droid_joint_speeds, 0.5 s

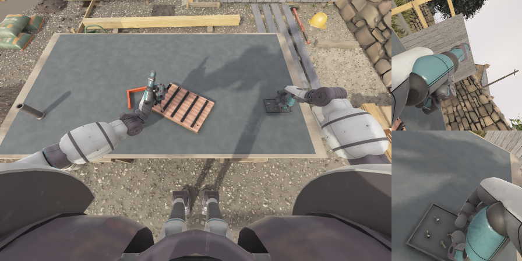R joints 9 50 -1 98 57 -52 4, 586 -487 20, -4 17 -99, 100 6 -3, 0, tips 24 44 133, 27 73 136, 8 54 93. L joints 28 56 -57 107 46 37 92, 534 112 210, 9 -96 27, -99 -11 -8, 0, tips 86 -117 98, 31 -48 85, 7 -43 73. Torso joints 533. Base. Head 0 68. Camera 129 0 725, 38 0 -93, 0 -100 0

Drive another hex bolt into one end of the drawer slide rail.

[0.00, 0.00, 0.00, 0.00, 0.00, 0.00, 0.00, 1.00, 0.000, 0.000, 0.000, 0.000, 0.000, 0.000, 0.000, 0.000, 0.000, 0.00, 0.00, 0.00, -0.01, 0.00, 0.00, 0.00, 1.00, 0.000, 0.000, 0.000, 0.000, 0.000, 0.000, 0.000, 0.000, 0.000, 0.000, 0.000, 0.000, 0.000, 0.00, 0.00]
